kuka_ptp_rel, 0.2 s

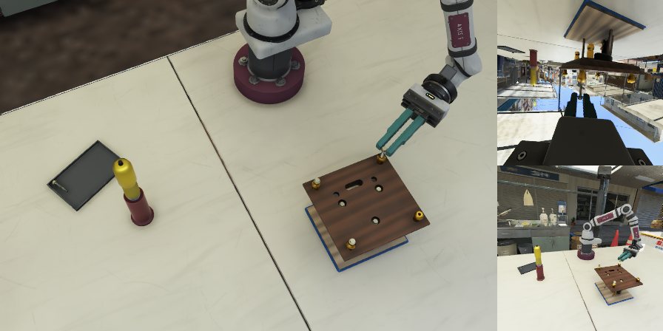R joints -46 54 102 -100 113 -57, 362 63 161, 34 -93 -15, 94 34 2, 11. Camera 719 -395 1005, -45 21 -87, 43 90 0

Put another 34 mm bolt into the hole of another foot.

PTP_REL {A1 -0.53, A2 3.70, A3 -2.38, A4 -3.67, A5 5.28, A6 -1.76}
GRIP(0.0)
